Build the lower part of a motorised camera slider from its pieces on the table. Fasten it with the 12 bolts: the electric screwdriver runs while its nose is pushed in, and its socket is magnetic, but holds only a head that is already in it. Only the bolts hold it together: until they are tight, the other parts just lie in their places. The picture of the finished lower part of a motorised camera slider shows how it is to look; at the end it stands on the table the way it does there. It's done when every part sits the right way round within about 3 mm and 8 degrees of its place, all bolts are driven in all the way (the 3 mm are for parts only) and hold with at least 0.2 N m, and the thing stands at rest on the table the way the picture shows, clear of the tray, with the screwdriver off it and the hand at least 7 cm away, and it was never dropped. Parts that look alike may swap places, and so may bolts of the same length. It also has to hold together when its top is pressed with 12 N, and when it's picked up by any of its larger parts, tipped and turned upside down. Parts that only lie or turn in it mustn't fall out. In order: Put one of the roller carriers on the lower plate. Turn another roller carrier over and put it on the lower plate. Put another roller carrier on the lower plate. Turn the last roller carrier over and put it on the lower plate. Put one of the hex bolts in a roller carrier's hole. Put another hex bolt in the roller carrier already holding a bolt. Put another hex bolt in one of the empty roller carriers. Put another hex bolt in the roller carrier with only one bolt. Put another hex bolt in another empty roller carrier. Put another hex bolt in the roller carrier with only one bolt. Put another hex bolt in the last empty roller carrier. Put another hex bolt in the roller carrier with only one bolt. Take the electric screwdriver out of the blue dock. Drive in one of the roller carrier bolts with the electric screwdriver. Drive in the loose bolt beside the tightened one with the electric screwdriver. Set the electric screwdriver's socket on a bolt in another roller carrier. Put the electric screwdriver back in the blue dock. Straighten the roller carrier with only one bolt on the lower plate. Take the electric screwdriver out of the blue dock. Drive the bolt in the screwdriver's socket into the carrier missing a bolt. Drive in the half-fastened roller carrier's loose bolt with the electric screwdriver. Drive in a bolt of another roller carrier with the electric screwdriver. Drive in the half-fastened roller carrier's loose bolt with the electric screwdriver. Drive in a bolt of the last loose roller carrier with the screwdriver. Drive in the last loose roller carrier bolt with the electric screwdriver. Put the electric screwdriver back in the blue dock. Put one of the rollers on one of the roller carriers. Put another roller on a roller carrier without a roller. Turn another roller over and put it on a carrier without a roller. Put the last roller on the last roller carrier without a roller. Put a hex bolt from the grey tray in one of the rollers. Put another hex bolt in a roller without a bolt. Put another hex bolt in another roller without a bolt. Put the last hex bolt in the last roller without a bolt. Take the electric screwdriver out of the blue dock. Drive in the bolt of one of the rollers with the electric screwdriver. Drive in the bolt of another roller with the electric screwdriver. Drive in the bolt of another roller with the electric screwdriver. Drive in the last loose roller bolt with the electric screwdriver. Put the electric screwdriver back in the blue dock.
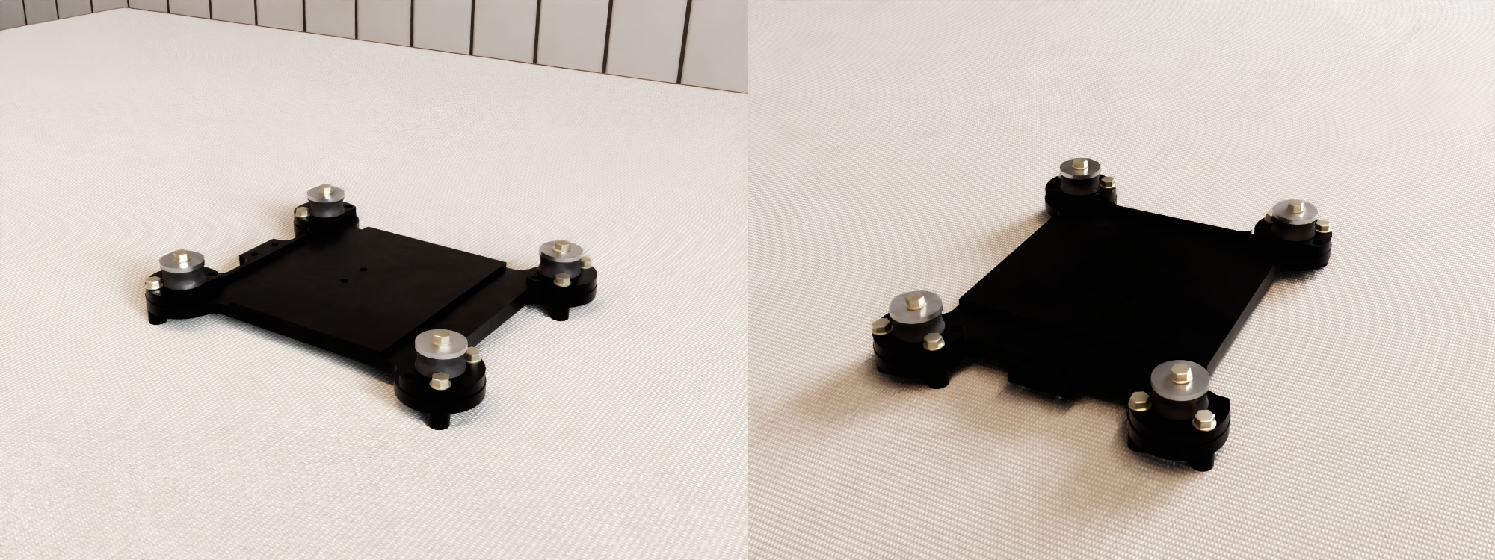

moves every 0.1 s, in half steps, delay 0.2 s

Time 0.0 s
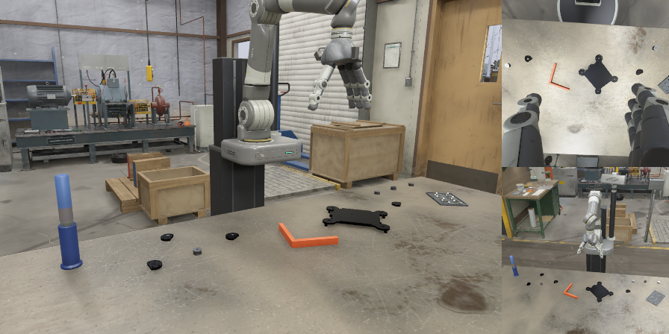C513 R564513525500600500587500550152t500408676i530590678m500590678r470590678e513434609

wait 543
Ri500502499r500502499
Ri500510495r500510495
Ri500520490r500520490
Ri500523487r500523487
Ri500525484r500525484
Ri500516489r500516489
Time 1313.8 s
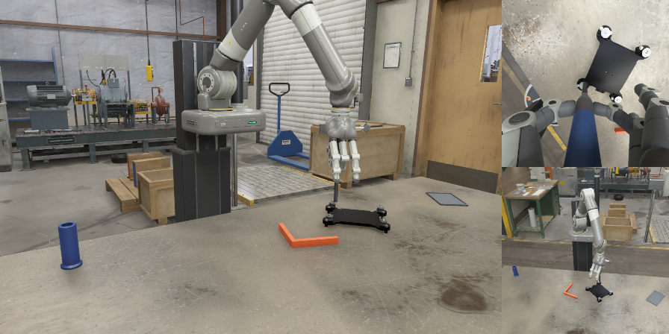C513 R571569546500600500507500400022t500474657i530594676m500520660r470594676e518422577

hold
hold
hold
hold
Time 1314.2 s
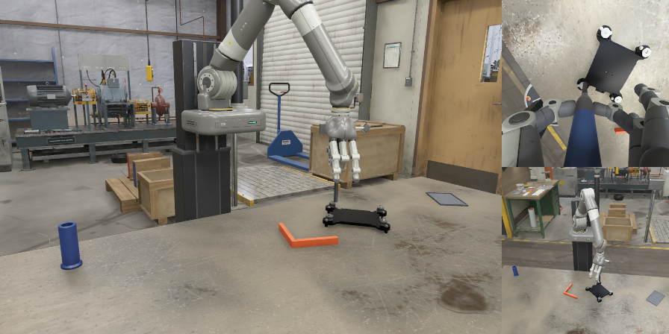C513 R571569546500600500507500400022t500474657i530594676m500520660r470594676e518422577

hold
hold
hold
hold
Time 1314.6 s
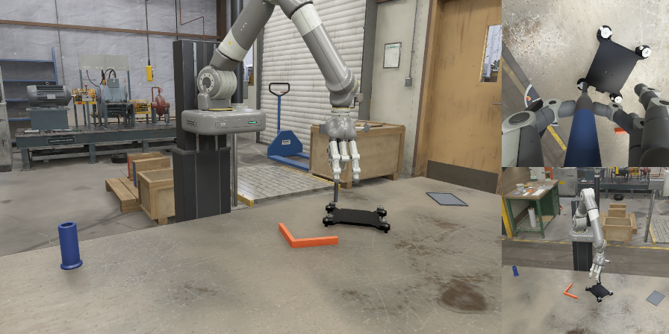C513 R571569546500600500507500400022t500474657i530594676m500520660r470594676e518422577

hold
hold
hold
hold
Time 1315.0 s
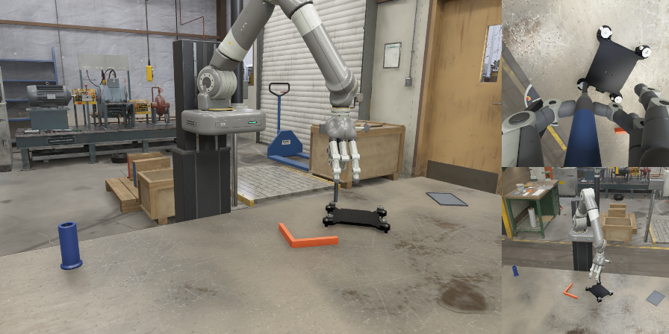C513 R571569546500600500507500400022t500474657i530594676m500520660r470594676e518422577

hold
hold
hold
hold
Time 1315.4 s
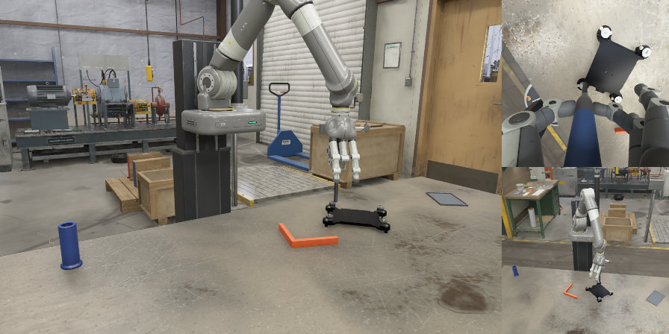C513 R571569546500600500507500400022t500474657i530594676m500520660r470594676e518422577

hold
hold
hold
hold
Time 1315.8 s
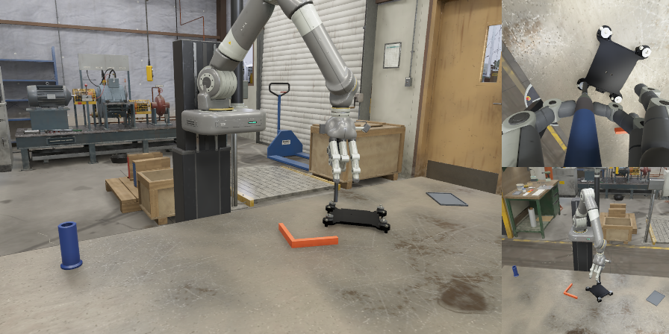C513 R571569546500600500507500400022t500474657i530594676m500520660r470594676e518422577

hold
hold
hold
hold
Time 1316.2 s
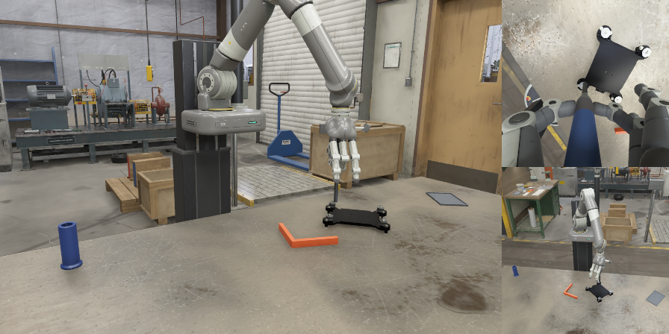C513 R571569546500600500507500400022t500474657i530594676m500520660r470594676e518422577

hold
hold
hold
hold
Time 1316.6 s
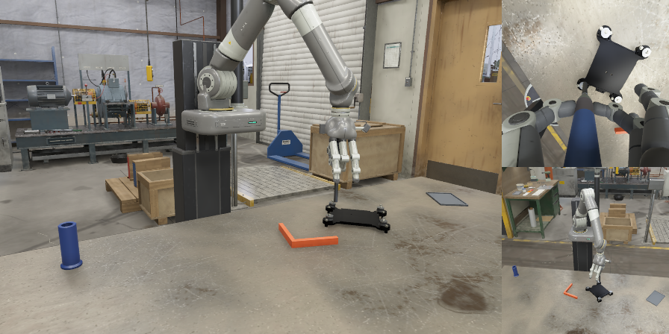C513 R571569546500600500507500400022t500474657i530594676m500520660r470594676e518422577

hold
hold
hold
hold
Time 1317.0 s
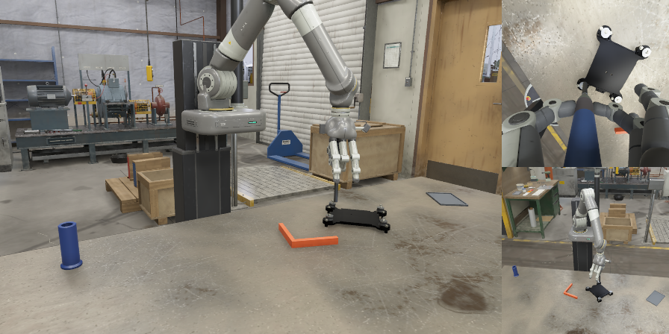C513 R571569546500600500507500400022t500474657i530594676m500520660r470594676e518422577

hold
hold
hold
hold
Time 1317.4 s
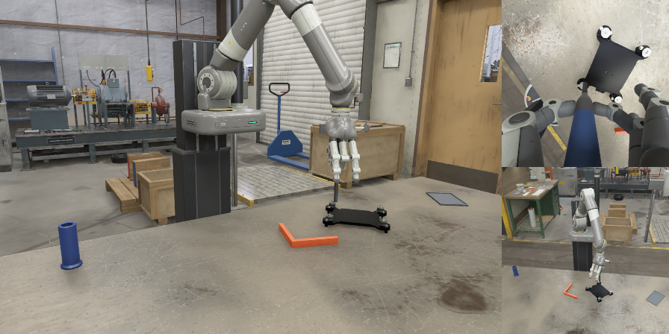C513 R571569546500600500507500400022t500474657i530594676m500520660r470594676e518422577

R498498501
R497498503
hold
R498498501
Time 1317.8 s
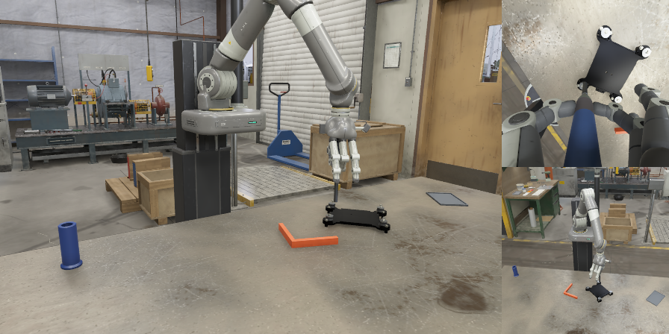C513 R571569547500600500507500400022t500474657i530594676m500520660r470594676e518422577

R498500501
hold
R497500503
hold
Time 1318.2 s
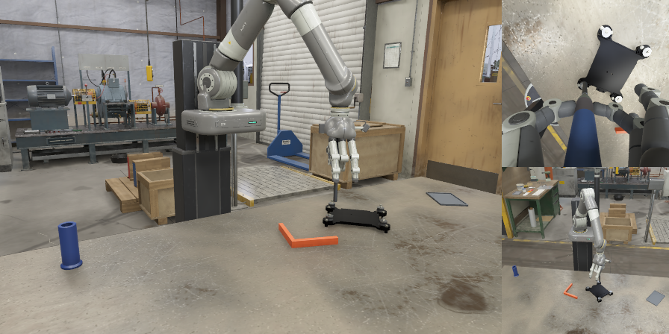C513 R571569547500600500507500400023t500474657i530594676m500520660r470594676e518422577

hold
R500500500
hold
hold
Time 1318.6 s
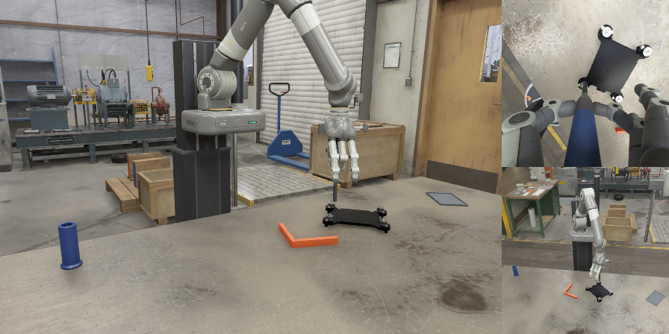C513 R571569547501600500507500400022t500474657i530594676m500520660r470594676e518422577

hold
hold
hold
hold
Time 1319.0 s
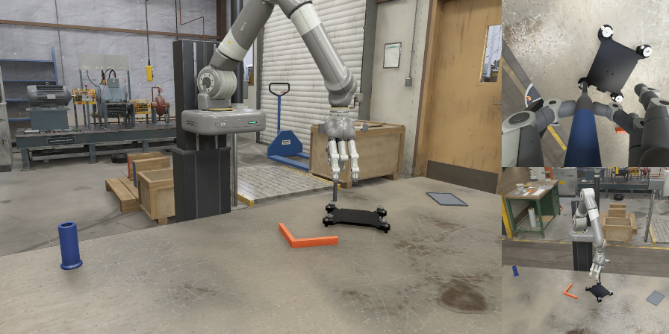C513 R571569547500600500507500400022t500474657i530594676m500520660r470594676e518422577

hold
hold
hold
hold
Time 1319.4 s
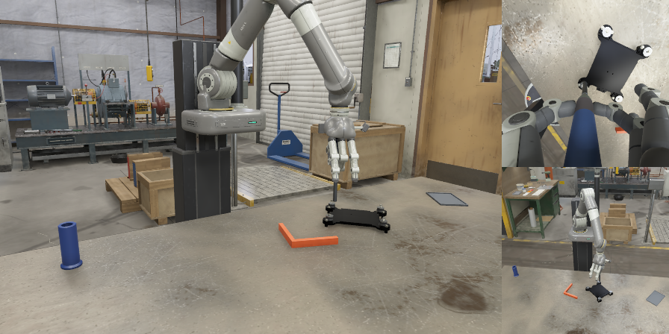C513 R571569547500600500507500400022t500474657i530594676m500520660r470594676e518422577

hold
hold
hold
hold
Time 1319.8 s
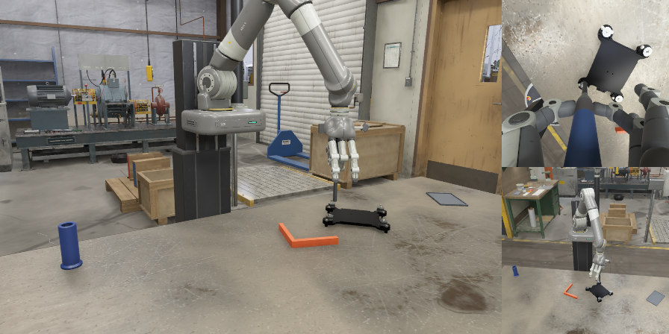C513 R571569547500600500507500400022t500474657i530594676m500520660r470594676e518422577

hold
hold
hold
hold
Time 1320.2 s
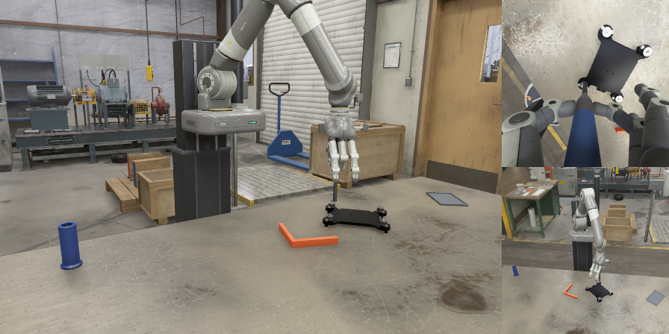C513 R571569547500600500507500400022t500474657i530594676m500520660r470594676e518422577

hold
hold
hold
hold
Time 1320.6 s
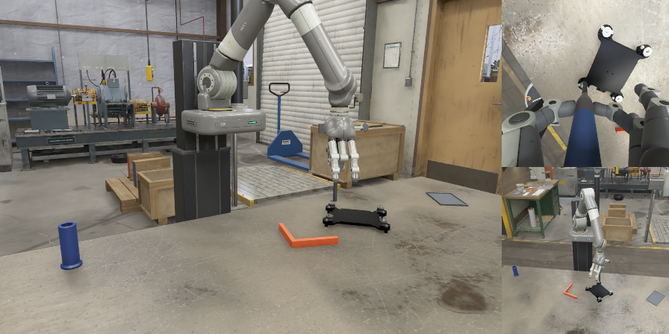C513 R571569547500600500507500400022t500474657i530594676m500520660r470594676e518422577

hold
hold
hold
hold
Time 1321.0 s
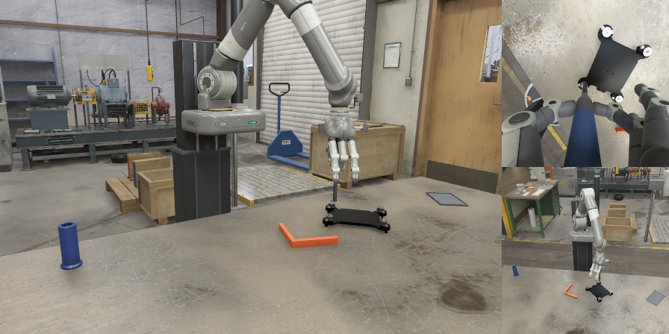C513 R571569547500600500507500400022t500474657i530594676m500520660r470594676e518422577

hold
hold
hold
hold
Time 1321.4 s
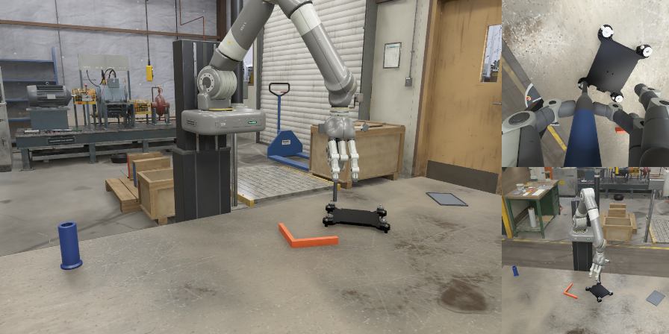C513 R571569547500600500507500400022t500474657i530594676m500520660r470594676e518422577

hold
hold
hold
Rm500475486
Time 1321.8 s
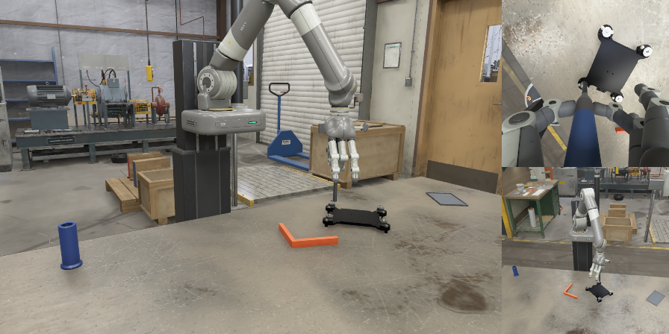C513 R571569547500600500507500400022t500474657i530594676m500520660r470594676e518422577

hold
hold
hold
hold
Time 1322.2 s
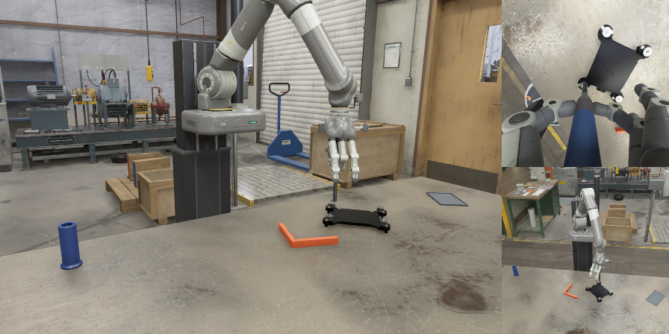C513 R571569547500600500507500400022t500474657i530594676m500520660r470594676e518422577

hold
hold
hold
hold
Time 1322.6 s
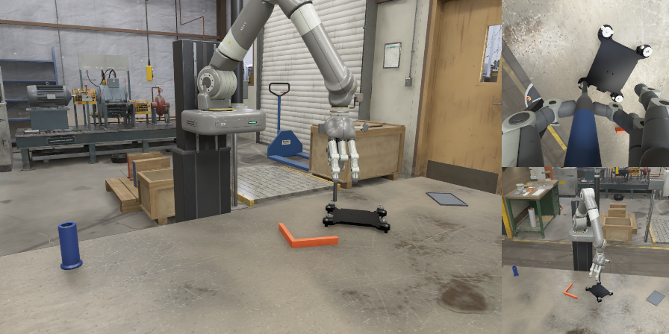C513 R571569547500600500507500400022t500474657i530594676m500520660r470594676e518422577

hold
hold
hold
hold
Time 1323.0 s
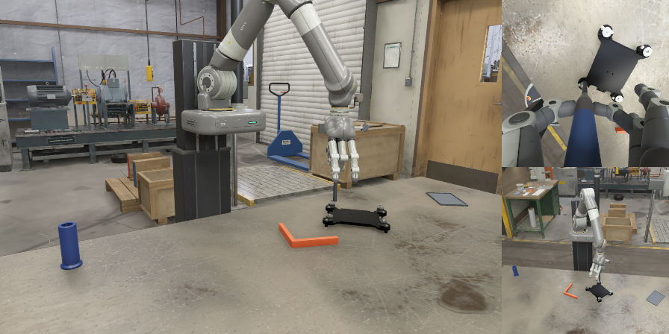C513 R571569547500600500507500400022t500474657i530594676m500520660r470594676e518422577

hold
hold
hold
hold
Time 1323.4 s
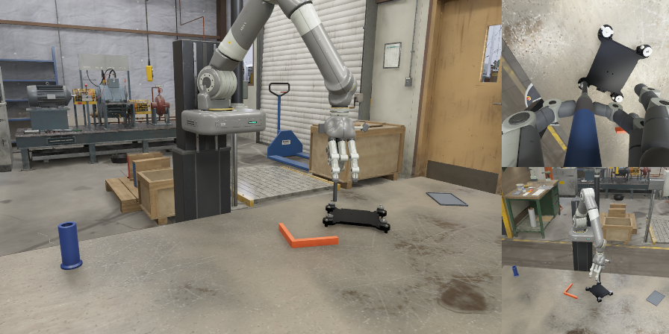C513 R571569547500600500507500400022t500474657i530594676m500520660r470594676e518422577

hold
hold
hold
hold
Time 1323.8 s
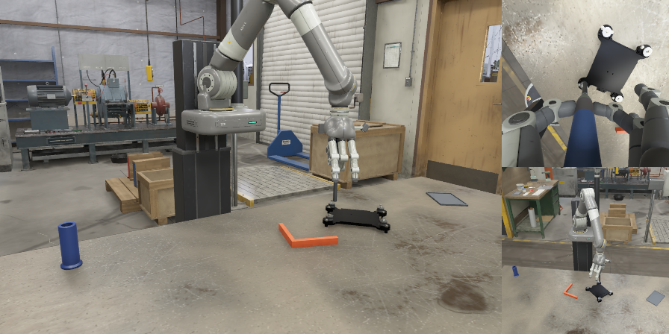C513 R571569547500600500507500400022t500474657i530594676m500520660r470594676e518422577

hold
hold
hold
hold
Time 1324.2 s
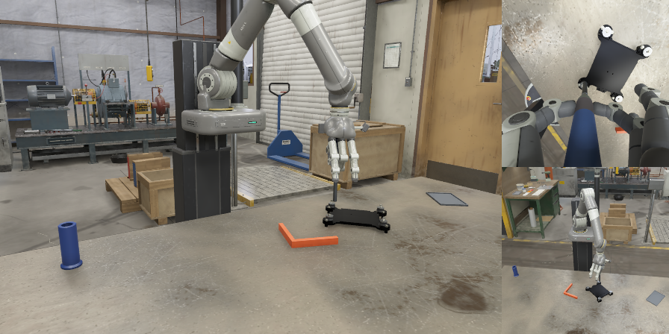C513 R571569547500600500507500400022t500474657i530594676m500520660r470594676e518422577

hold
hold
hold
hold
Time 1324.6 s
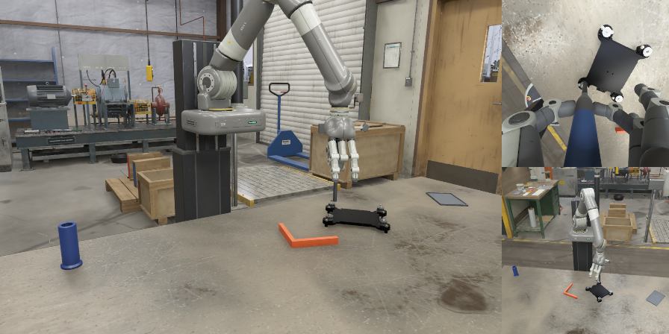C513 R571569547500600500507500400022t500474657i530594676m500520660r470594676e518422577

hold
R502498499
R506498498
R506490498
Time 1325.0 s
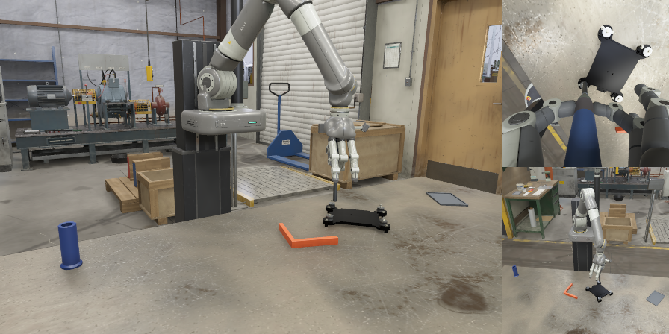C513 R571569547500600500507500400022t500474657i530594676m500520660r470594676e518422577

R500480500
R488478502
R477482504
R477488504
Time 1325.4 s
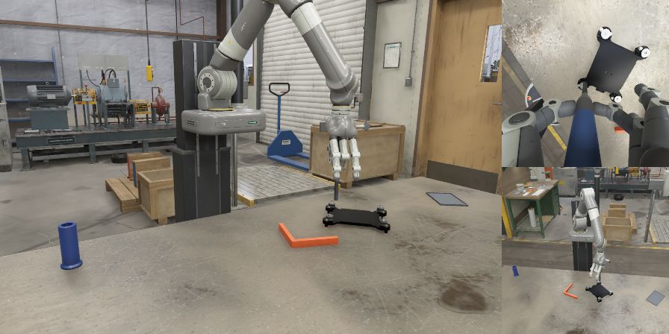C513 R571566547500600500507500400023t500474657i530594676m500520660r470594676e516420578

R480492504
R488496502
hold
hold
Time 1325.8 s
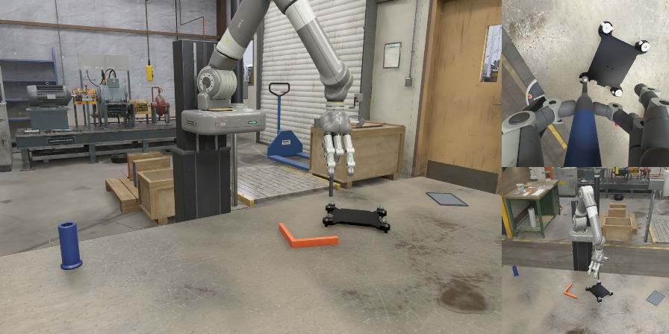C513 R567564548501600500507500400023t500474657i530594676m500520660r470594676e513418579

hold
hold
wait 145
R504500499
R510502499501500502500
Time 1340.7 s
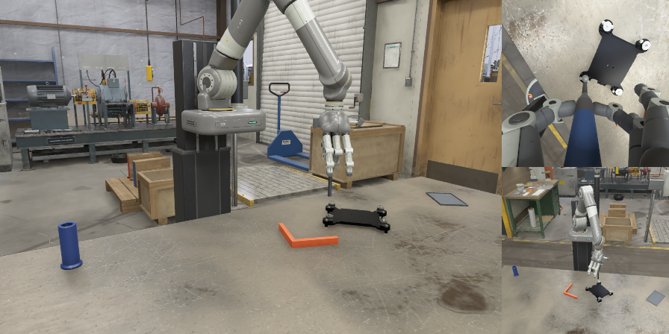C513 R566564548500600500507500400023t500474657i530594676m500520660r470594676e513418579

R513506500
R514508498
R509506498
R503506500
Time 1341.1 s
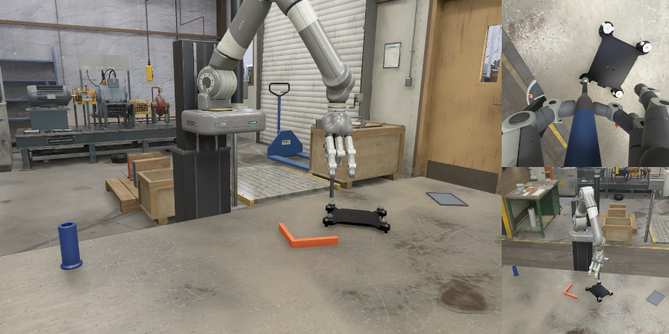C513 R569566548499600501507501400023t500474657i530594676m500520660r470594676e515419579

R500502500500500500500
hold
hold
hold
hold
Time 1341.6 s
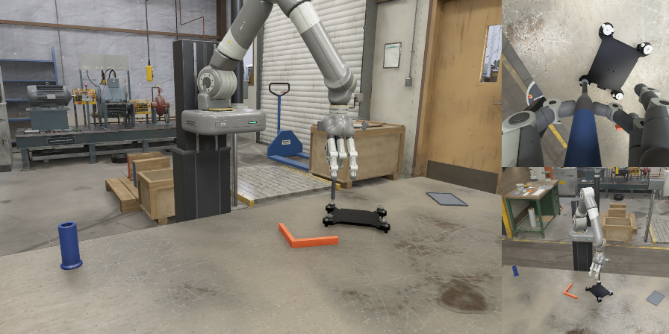C513 R570567547499600501507501400023t500474657i530594676m500520660r470594676e516421578

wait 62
R498500501
hold
hold
hold
hold
hold
hold
hold
hold
hold
hold
hold
hold
hold
hold
hold
hold
hold
hold
hold
hold
hold
hold
hold
hold
hold
hold
hold
hold
hold
R499498498
hold
hold
hold
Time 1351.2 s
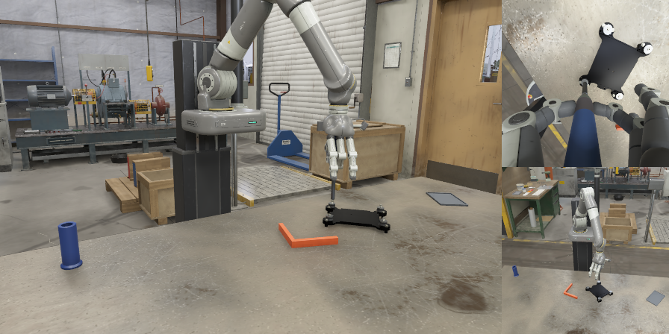C513 R569567547499600501507501400023t500474657i530594676m500520660r470594676e516421578

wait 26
R500502500
R500504500
R500504500e498508501
hold
hold
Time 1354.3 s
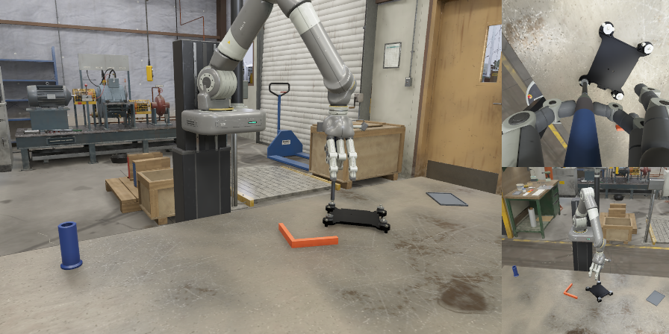C513 R569568547499600501507501400023t500474657i530594676m500520660r470594676e517422578

hold
hold
hold
hold
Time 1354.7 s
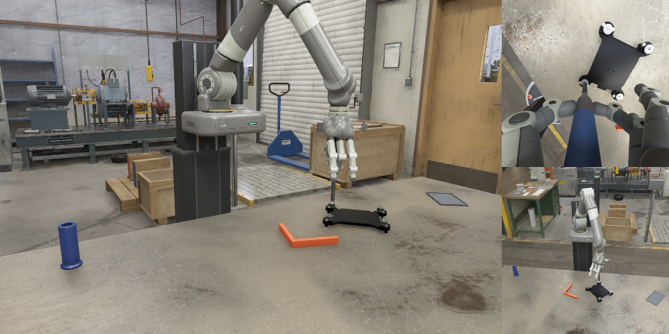C513 R569568547499600501507501400023t500474657i530594676m500520660r470594676e516422578

hold
R498498501
hold
R498500501
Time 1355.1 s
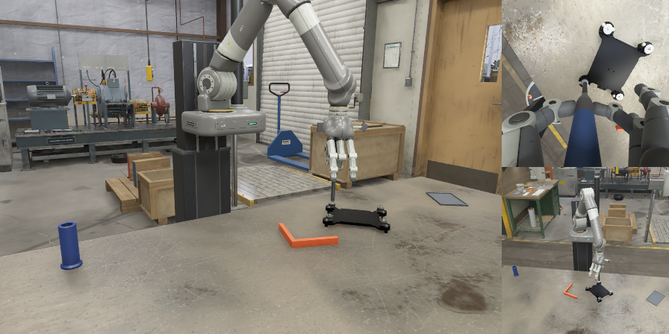C513 R569568547499600501507501400023t500474657i530594676m500520660r470594676e516422578

R498500501500500503500
hold
hold
hold
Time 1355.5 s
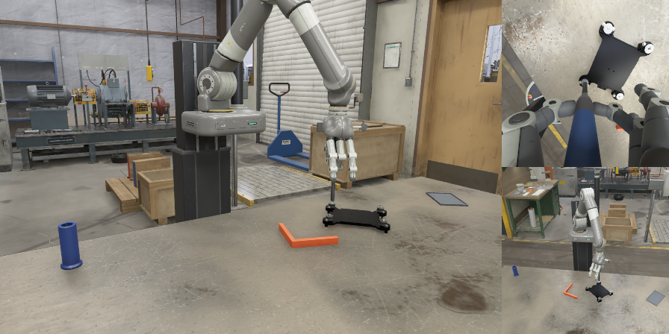C513 R569568548499600501507501400023t500474657i530594676m500520660r470594676e517422578

hold
hold
hold
hold
